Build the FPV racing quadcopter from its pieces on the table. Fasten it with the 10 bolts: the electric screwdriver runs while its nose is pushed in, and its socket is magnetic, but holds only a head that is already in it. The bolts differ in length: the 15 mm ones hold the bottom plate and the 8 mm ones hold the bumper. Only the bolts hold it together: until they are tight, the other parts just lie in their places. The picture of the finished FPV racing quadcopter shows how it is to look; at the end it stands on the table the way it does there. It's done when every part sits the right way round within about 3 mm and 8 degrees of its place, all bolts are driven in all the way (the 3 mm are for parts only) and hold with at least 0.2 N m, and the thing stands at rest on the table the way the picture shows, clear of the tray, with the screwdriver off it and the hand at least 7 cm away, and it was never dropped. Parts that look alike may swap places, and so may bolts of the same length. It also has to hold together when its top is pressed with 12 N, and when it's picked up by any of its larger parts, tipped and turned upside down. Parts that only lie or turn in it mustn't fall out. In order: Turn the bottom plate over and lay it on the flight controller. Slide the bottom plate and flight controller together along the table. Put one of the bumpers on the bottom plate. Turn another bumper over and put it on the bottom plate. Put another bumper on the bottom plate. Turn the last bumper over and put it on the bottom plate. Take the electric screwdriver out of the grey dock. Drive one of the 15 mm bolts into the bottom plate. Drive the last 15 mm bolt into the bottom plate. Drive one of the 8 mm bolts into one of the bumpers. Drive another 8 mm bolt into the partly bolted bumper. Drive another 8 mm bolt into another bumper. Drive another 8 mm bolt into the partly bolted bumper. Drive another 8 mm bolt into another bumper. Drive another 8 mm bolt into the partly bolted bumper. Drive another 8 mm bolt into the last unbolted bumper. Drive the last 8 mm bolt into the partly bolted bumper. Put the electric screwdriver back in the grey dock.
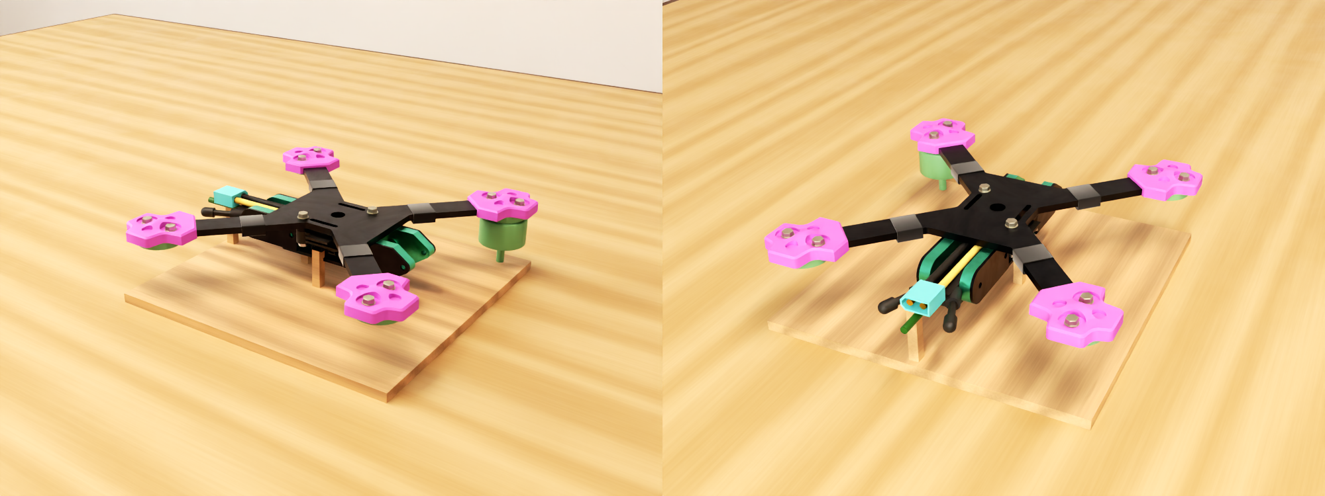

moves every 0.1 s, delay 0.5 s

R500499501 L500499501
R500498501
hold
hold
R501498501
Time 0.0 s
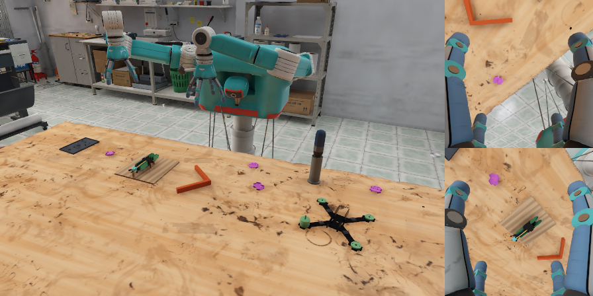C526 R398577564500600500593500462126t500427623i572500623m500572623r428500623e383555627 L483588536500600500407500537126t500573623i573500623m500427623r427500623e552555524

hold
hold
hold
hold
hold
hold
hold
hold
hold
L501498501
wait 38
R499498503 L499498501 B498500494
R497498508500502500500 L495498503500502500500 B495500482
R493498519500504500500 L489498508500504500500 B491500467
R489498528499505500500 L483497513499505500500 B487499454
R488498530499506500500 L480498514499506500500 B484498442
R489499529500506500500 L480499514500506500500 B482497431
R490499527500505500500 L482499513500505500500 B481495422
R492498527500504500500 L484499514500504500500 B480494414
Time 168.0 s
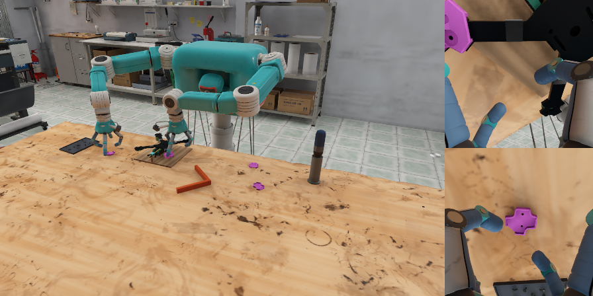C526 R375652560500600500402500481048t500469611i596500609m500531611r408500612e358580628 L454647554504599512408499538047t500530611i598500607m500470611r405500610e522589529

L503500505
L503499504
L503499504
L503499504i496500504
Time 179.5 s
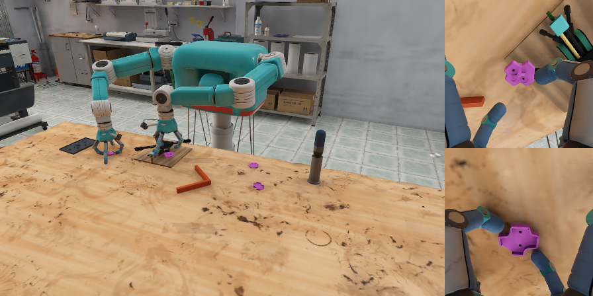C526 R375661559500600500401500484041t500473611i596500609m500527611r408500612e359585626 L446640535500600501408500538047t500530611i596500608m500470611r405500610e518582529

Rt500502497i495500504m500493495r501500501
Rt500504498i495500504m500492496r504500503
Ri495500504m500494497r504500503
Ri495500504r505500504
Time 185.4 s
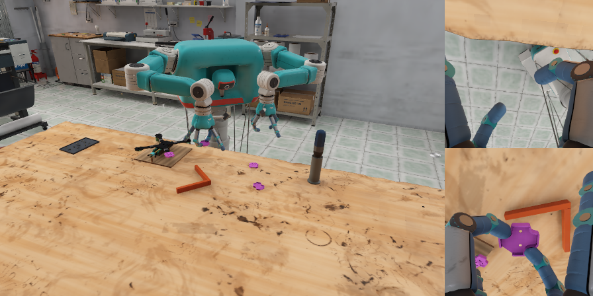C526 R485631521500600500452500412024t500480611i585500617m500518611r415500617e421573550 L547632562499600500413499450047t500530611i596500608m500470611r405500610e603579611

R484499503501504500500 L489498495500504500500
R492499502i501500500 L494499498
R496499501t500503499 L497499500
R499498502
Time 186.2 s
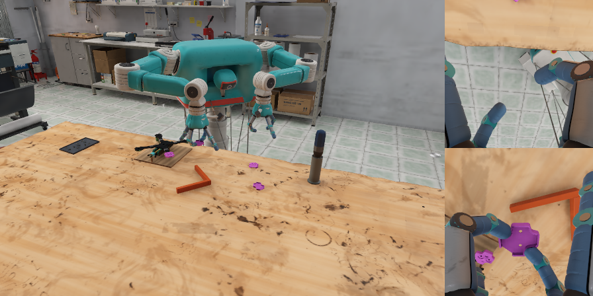C526 R476631522500600501445501416024t500480611i586500617m500518611r418500619e408572550 L540632558500600501410500457047t500530611i596500608m500470611r405500610e592578608

Ri501500499
B497500501
R501499500 L500498501 B489500501
Rr498500499 B480499504
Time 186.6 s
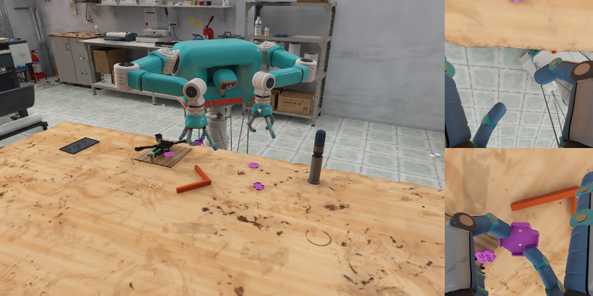C526 R476631522500600501445501416024t500480611i584500618m500517611r418500619e409572550 L540632558500600501410500457047t500530611i596500608m500470611r405500610e593578608

R502497503i503500498 L501497504 B471499509
R505497501500499500500 L504498504500499500500 B463498509
R504498500500498500500 L503499503500498500500 B456498509
L501498502 B449497509
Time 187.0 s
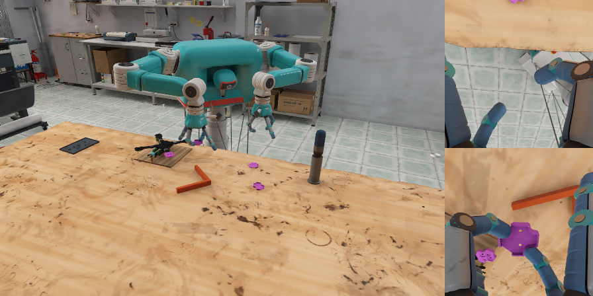C526 R475631523500600501445501417024t500480611i583500619m500517611r417500619e408572551 L539633558500600501409500458047t500530611i596500608m500470611r405500610e592578608

L499497502 B442497508
R498498502 L498498501 B437497505
R496498501499501500500 L496498500500501500500 B433498504
R495499501 L497499499 B431498502
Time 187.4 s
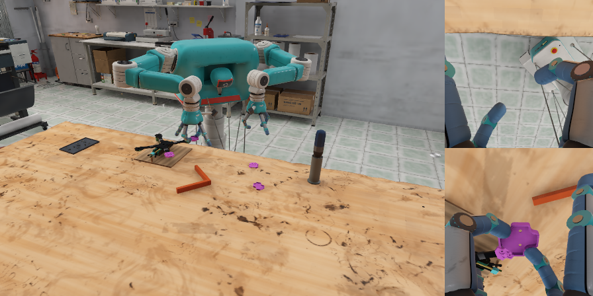C526 R470631534500600501444501417024t500480611i581500620m500517611r416500618e403572562 L535632570500600501409500458047t500530611i596500608m500470611r405500610e588578619

R496498502500501500500 L497498500 B430498502
R497499501 L498499500 B429498501
R497499501 L498499500499501500500 B430498499
R497498502 L497498500 B434498498
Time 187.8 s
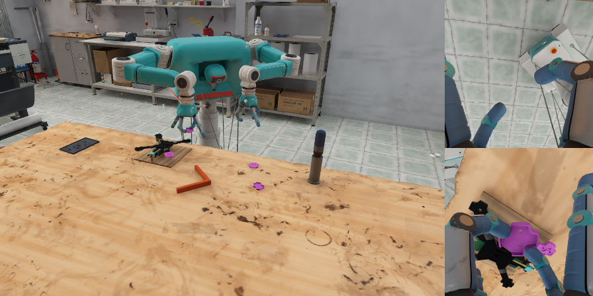C526 R461631559500600501446501416024t500480611i582500620m500517611r415500618e392572591 L525632596500600501410500456047t500530611i596500608m500470611r405500610e576578649

R498498501500501500500 B438499498
B442499497
L499499500 B448499497
R499498501 B455499497
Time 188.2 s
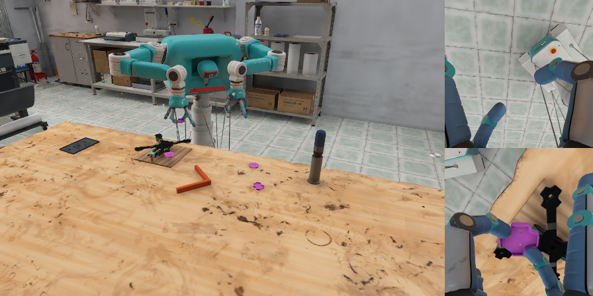C526 R448631587500600501446501416024t500480611i582500620m500517611r415500618e380572618 L513632624500600501410500456047t500530611i596500608m500470611r405500610e564578677

B463499497
B472499497
B481499497
B490499497
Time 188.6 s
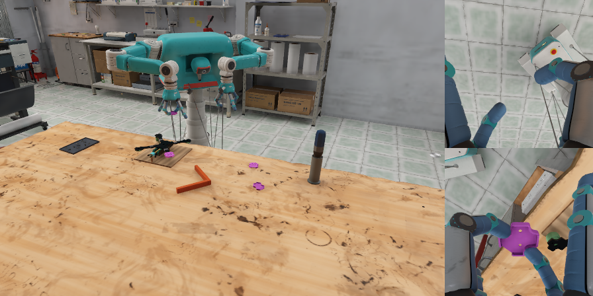C526 R439631609500600501445501417024t500480611i582500620m500517611r415500618e372572636 L503632645500600500410500457047t500530611i596500608m500470611r405500610e556578695

hold
L501499500
R501498501 L501498502
R502498502
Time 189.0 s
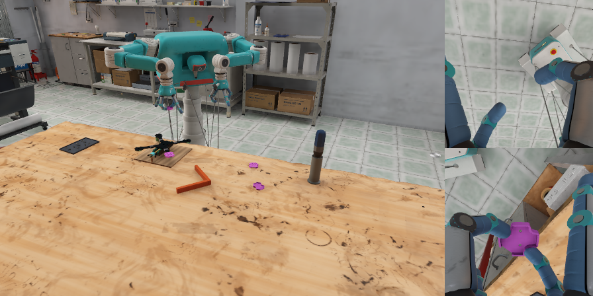C526 R432631625500600501445500416024t500480611i582500620m500517611r415500618e364572653 L496632661500600500410500457047t500530611i596500608m500470611r405500610e548578711

R502499500 L501499502
hold
hold
R500498502
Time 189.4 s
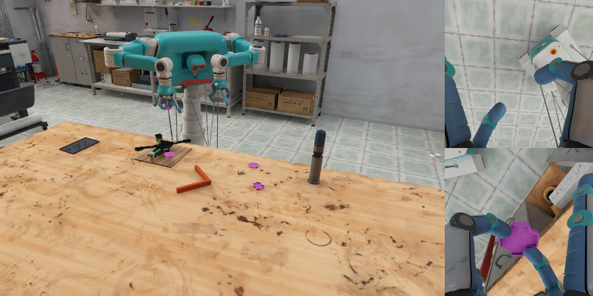C526 R430631626500600501444501417024t500480611i582500620m500517611r415500618e364572654 L495633662500600501409500458047t500530611i596500608m500470611r405500610e548578712

hold
hold
B500500500
B501500499
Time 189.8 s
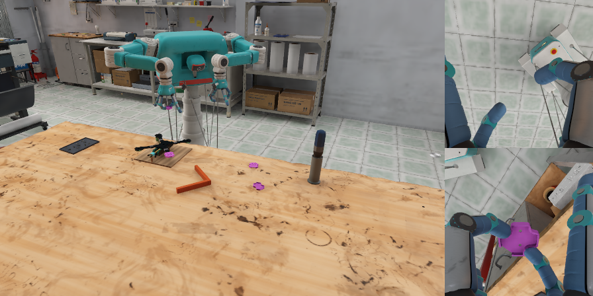C526 R431631626500600501444501417024t500480611i582500620m500517611r415500618e364572654 L496632662500600501409500457047t500530611i596500608m500470611r405500610e549578712

R497498501 L498498500 B505500494
R493499501500501500500 L495499498500501500500 B513500485
R486500502500503500500 L490499496500503500500 B523499477
R483500502500504500500 L487499494500504500500 B532498471
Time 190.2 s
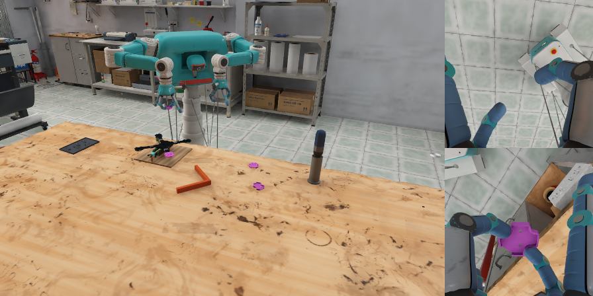C526 R431631626500600501444501417024t500480611i582500620m500517611r415500618e364572654 L496632662500600501409500458047t500530611i596500608m500470611r405500610e549578712

R485499501500503500500 L488499494500503500500 B541497467
R487498502500503500500 L490499496500502500500 B549496461
R488499503 L490499497500502500500 B555495456
R488499503501502500500 L490499498500503500500 B560493454
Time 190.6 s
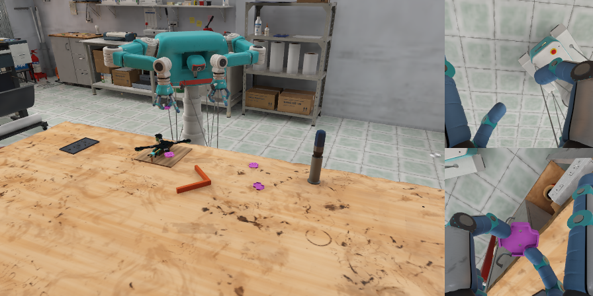C526 R425630624500600500440500420024t500480611i582500620m500517611r415500618e358572655 L492632657500600500407500463047t500530611i596500608m500470611r405500610e546578700

R491499503501502500500 L491499499 B564492452
R493499502500502500500 L493499499500501500500 B568490449
R493499503 L493498500500501500500 B569488447
R493499503500501500500 L493498500 B569487447
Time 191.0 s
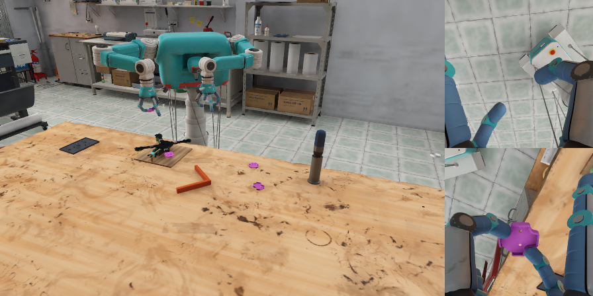C526 R407630615500600500427500432024t500480611i582500620m500517611r415500618e347571655 L479632636500600500402500479047t500530611i596500608m500470611r405500610e539578675

R494498503 L494498502 B568485450
R497498500 B566483454
R499499497500499500500 B562482456
R500499497500498500500 L501498500500499500500 B556481461
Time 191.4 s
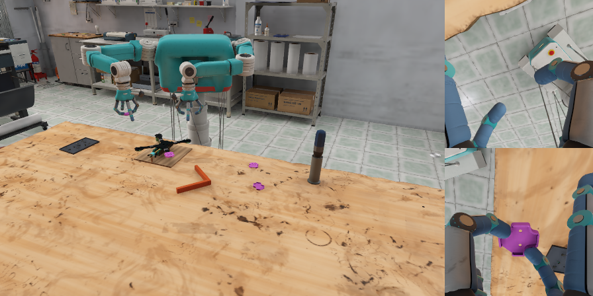C526 R380631601500600501412500453024t500480611i582500620m500517611r415500618e330570655 L454632602500600501400500505047t500530611i596500608m500470611r405500610e519578621

R502498496500498500500 L503498500500498500500 B550479469
R504498493500497500500 L506498499499497500500 B543478478
R505498489500497500500 L508498498499496500500 B534477486
R507497489499496500500 L510498498500496500500 B525476494
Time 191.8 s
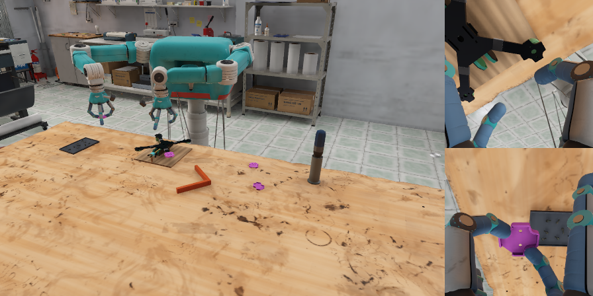C526 R357631592500600501404501471024t500480611i582500620m500517611r415500618e321570655 L430632579500600501403500524047t500530611i596500608m500470611r405500610e501578591

R509496489499496500500 L512497499500496500500 B516475504
R510498486499496501500 L513498497500496500500 B506474514
R511499485500496501500 L514498495500496500500
R509497490 L511498497
